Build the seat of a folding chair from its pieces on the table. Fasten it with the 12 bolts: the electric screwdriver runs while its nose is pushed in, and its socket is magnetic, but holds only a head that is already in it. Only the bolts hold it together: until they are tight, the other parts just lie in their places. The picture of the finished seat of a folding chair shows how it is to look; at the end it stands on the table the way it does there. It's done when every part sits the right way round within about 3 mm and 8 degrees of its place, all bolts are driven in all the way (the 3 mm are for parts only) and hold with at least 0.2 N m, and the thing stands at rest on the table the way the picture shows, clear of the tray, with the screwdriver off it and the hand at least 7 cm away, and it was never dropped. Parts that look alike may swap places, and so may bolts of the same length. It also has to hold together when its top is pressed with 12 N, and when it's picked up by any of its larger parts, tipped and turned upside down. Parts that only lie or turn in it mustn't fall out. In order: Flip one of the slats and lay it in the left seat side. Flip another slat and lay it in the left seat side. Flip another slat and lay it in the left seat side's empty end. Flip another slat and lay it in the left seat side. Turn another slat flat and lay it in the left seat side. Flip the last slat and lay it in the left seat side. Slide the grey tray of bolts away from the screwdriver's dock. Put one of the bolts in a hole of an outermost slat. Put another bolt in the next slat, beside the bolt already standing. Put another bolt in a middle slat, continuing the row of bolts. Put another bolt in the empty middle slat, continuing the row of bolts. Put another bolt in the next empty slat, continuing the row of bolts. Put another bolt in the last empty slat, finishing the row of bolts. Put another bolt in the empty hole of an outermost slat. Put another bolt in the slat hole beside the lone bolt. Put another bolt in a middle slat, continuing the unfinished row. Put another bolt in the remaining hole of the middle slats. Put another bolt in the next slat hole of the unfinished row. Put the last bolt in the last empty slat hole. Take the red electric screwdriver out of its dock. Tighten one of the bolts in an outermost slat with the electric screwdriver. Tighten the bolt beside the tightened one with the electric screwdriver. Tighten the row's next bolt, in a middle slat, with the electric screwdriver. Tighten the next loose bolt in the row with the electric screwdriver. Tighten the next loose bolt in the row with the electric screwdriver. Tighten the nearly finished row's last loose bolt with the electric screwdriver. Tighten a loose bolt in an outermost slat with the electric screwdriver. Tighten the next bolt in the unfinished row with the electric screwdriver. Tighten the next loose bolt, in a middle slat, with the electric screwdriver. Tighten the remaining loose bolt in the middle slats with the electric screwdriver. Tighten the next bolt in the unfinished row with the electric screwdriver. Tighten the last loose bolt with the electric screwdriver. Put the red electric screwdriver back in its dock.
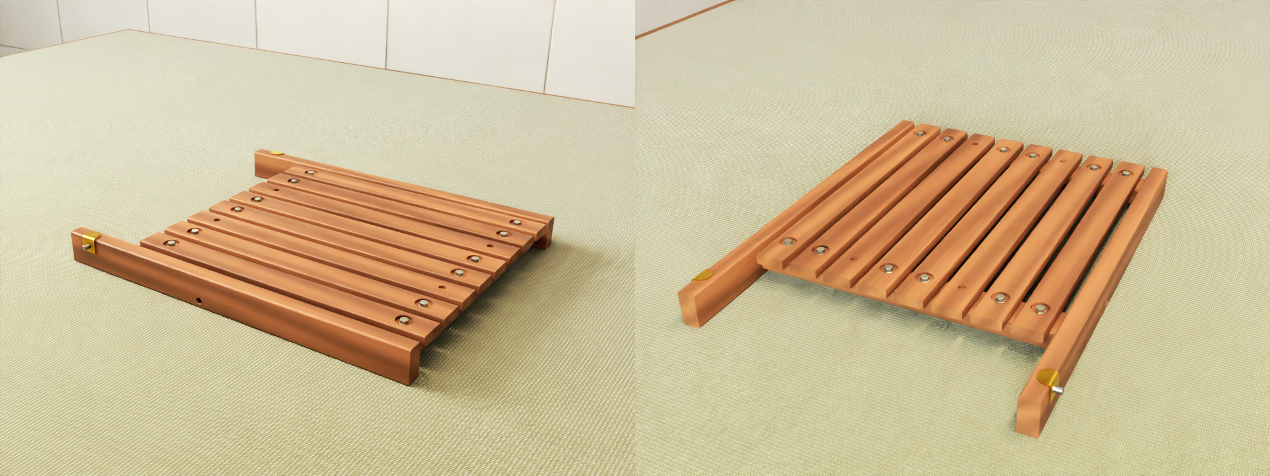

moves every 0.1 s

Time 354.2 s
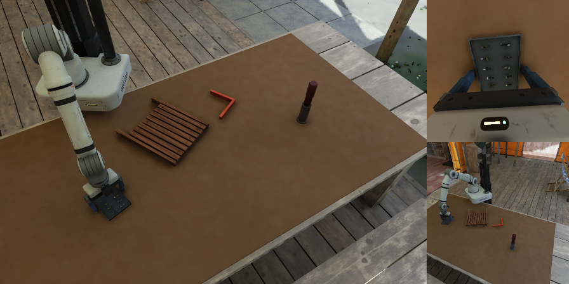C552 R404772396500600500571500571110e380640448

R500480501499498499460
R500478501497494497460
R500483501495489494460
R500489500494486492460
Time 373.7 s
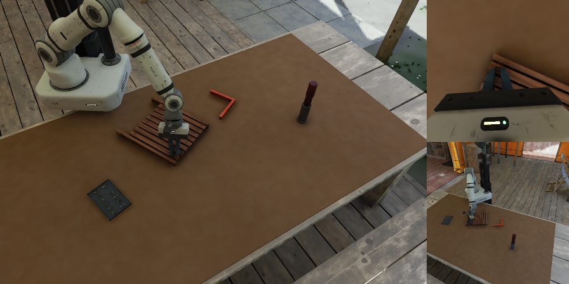C552 R462764443497594466400499508013e416634488

hold
hold
hold
hold
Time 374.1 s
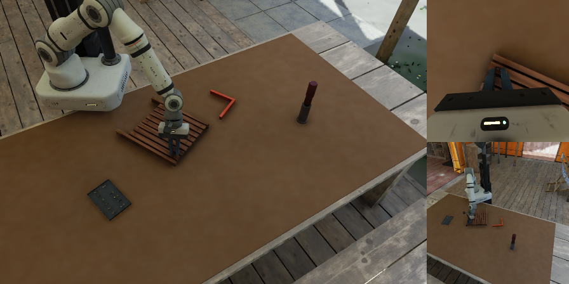C552 R462764443497594466400499508013e416634488

hold
hold
hold
hold
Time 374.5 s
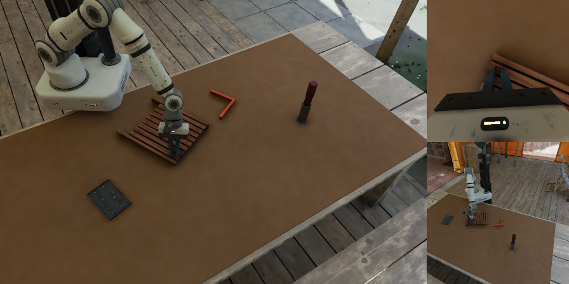C552 R462764443497594466400499508013e416634488

hold
hold
hold
hold
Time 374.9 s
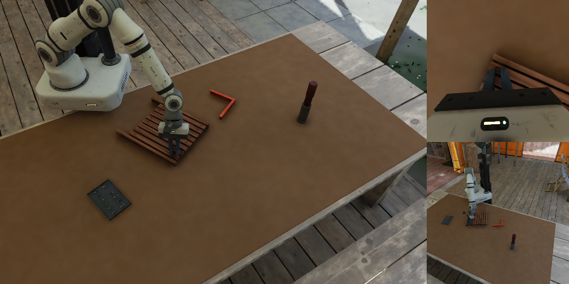C552 R462764443497594466400499508013e416634488

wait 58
R500499500
R499492499
R497484498502501500500
R489485493506504499500
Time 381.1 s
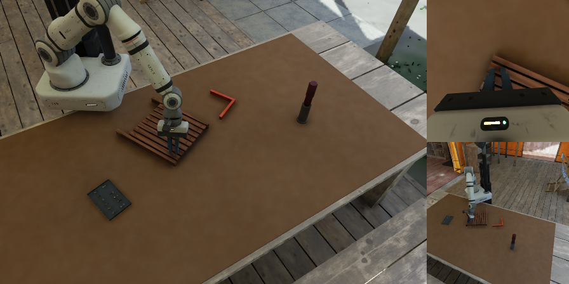C552 R461760442496595468400499509013e414632488

R481492486511507498500
R475499482515508498500
R474500481516509497500
R475500480516509496500
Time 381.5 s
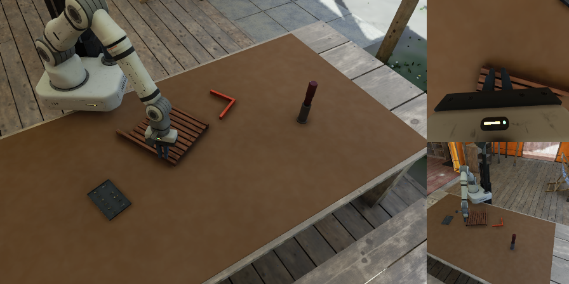C552 R451759435497599489402500522013e406629479

R475500480516509496500
R475501480516509496500
R476500481515509495500
R477499481515509495500
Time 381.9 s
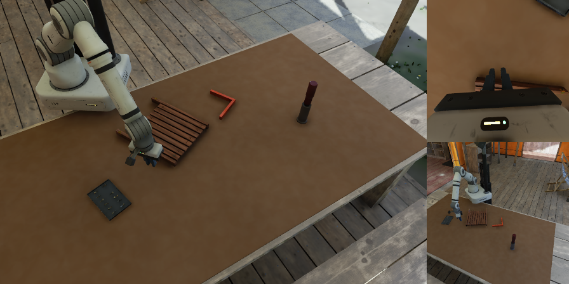C552 R441759427504599512406500534013e398631467

R478498481515510494500
R477498480515510494500
R476498479515509493500
R476499478514509493500
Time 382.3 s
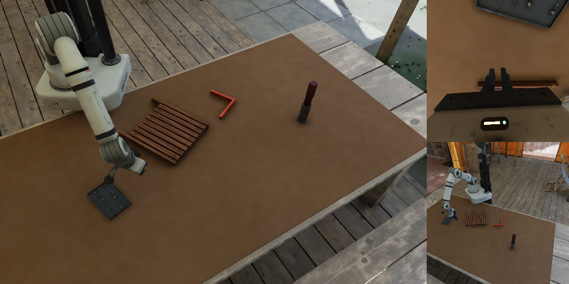C552 R431759418517593532412500547013e389636456

R476499479514509492500
R476498480513509492500
R476498480513509491500
R478499480513509491500
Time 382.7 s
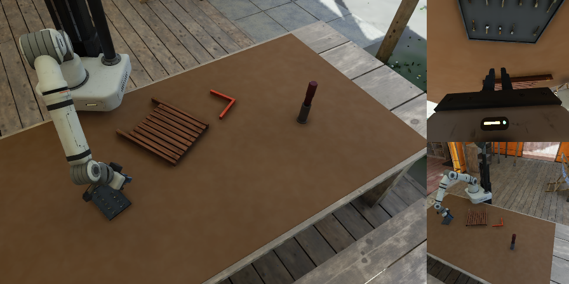C552 R421758409533583546419500559013e378642445

R478500479513509490500
R478500478512509490500
R477501478512509490500
R477501478512509489500
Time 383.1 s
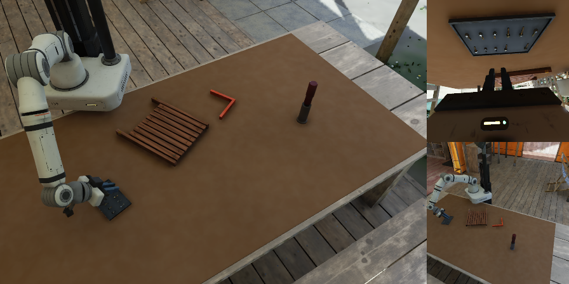C552 R411758399551567554427500569013e368653435

R477501477511510488500
R479505479510509489500
R482511482509507491500
R490516488506505494500
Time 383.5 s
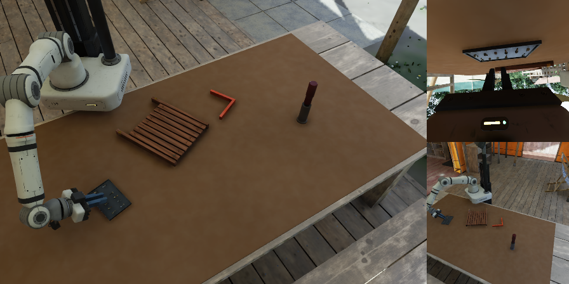C552 R404760392565552555435499576013e357667428

R496518494502503497500
R500513500
R501505500500500499500
hold
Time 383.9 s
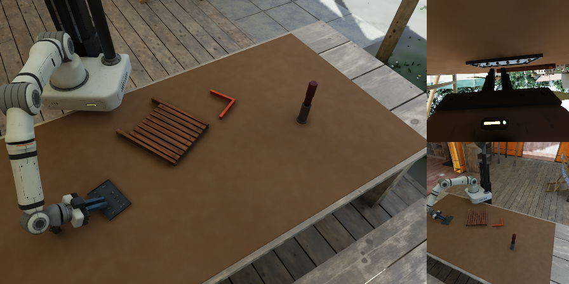C552 R403765390568549555437500578013e356673426

R500500500
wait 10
R500501501
R500504501
R501506502500499500500
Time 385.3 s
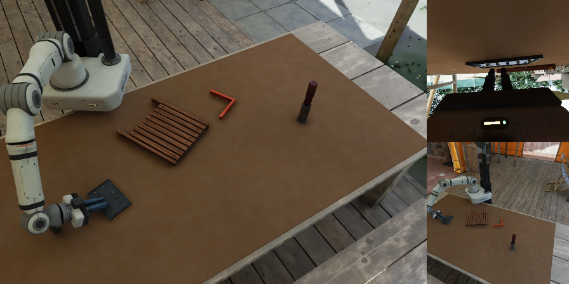C552 R403766390568549555437500578013e356674426

R501505501
R500504501
R499504500
R500504500
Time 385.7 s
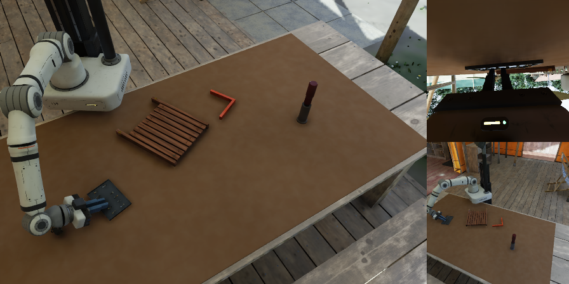C552 R403768391567549556436500577013e356676426

R500503500
R500503500
hold
R500500500
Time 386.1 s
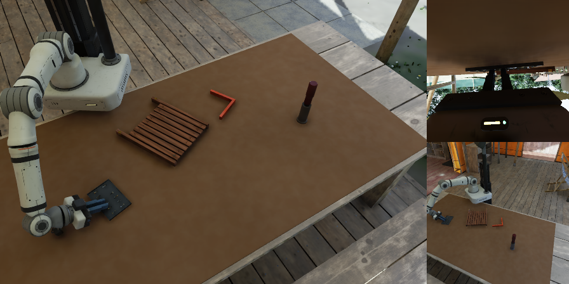C552 R403769390567548556436500577013e356677425

hold
hold
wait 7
R500500500500500500487
hold
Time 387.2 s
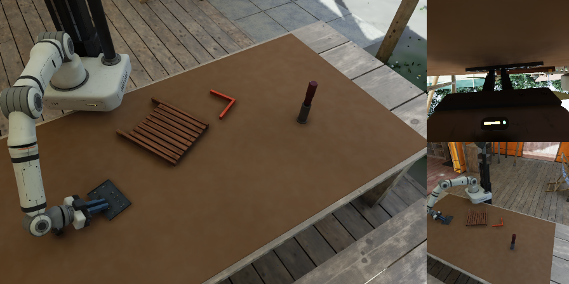C552 R403769390567549556436500577013e356676425

hold
hold
hold
hold
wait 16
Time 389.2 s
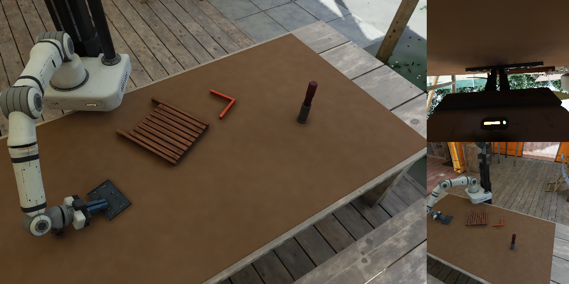C552 R403769390567549556436500577006e356676425

R501495501
R502486503499500501500
R509480508497500504500
R519483518493500509500
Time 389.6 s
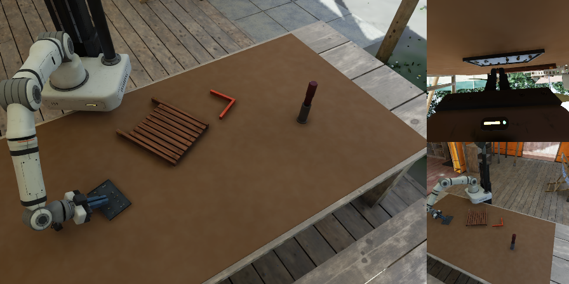C552 R405763393566553554437500577006e357670427

R527487525489500513500
R530489528488500515500
R530491528488499515500
R530494528488499515500
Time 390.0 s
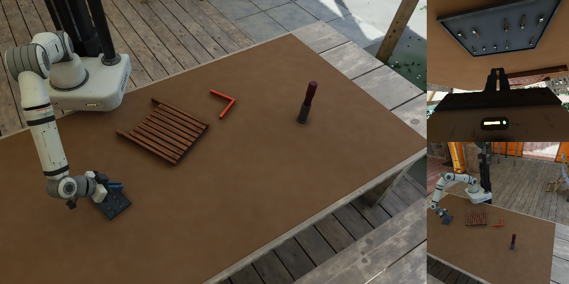C552 R418760405552574543436500577006e369649438

R530496528488500515500
R531497528488500515500
R531497527488500515500
R532497526487500515500
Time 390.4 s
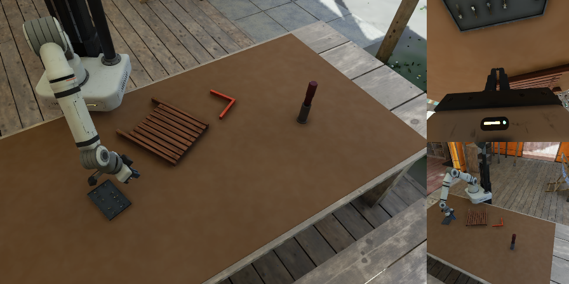C552 R431759416533590528436499577006e382636451

R532498526487500515500
R531500527488500515500
R530501527488500515500
R530499527488500514500
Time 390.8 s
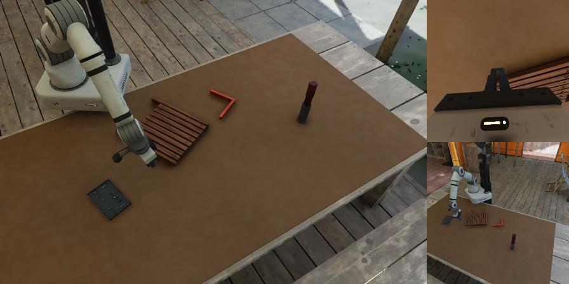C552 R444759428512599511436500577006e395630465

R530498528488500514500
R529497527488500515500
R529496526488500515500
R530496526488501515500
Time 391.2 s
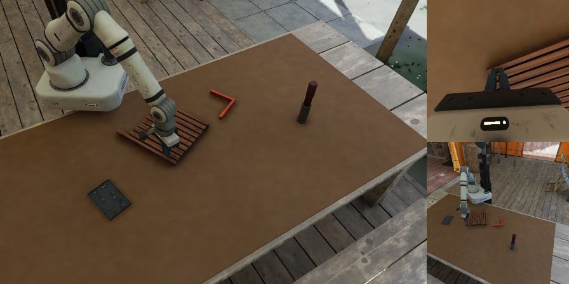C552 R457757439491599493436499577006e407631478

R529498525488501514500
R525501523489500513500
R519505518491500510500
R510511510495500506500
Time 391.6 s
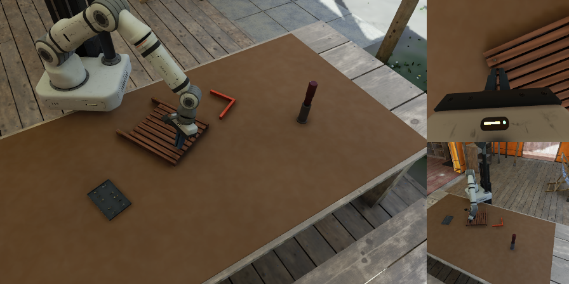C552 R467758448474594479436500577006e420638488

R504512504
hold
hold
hold
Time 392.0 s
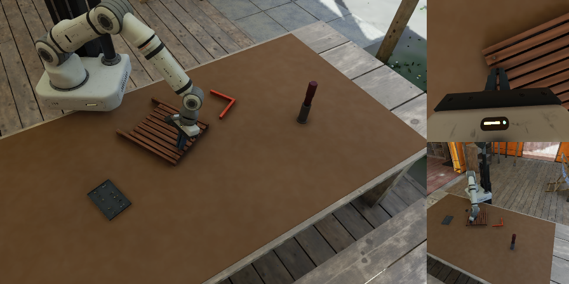C552 R467761448474594478436500577006e422641489

hold
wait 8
R500502500
R499504500
R499505500
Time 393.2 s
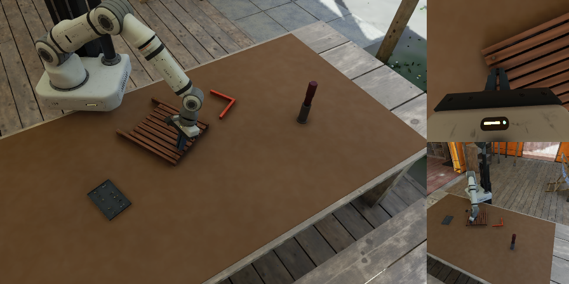C552 R467762448473594479436500577006e422641488

R500504500
R500503500
R500503500
R500504500
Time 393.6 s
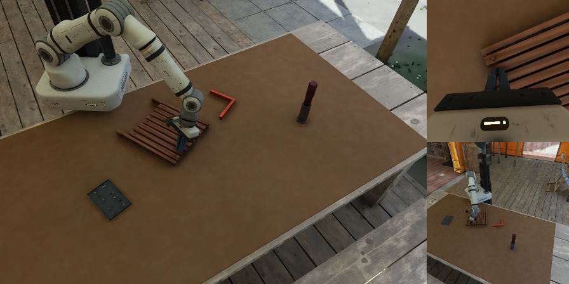C552 R467763448474594479436500577006e423642488

R500504500
hold
hold
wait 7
R500500500500500500515
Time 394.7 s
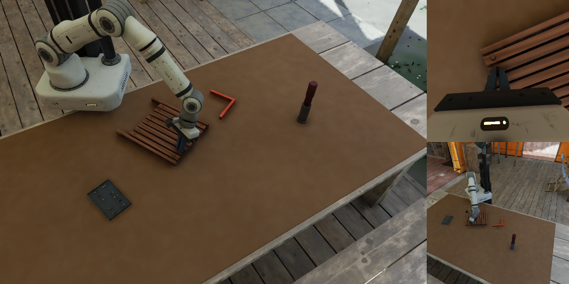C552 R467764448474594479436500577006e423643488

R500500500500500500507
hold
hold
hold
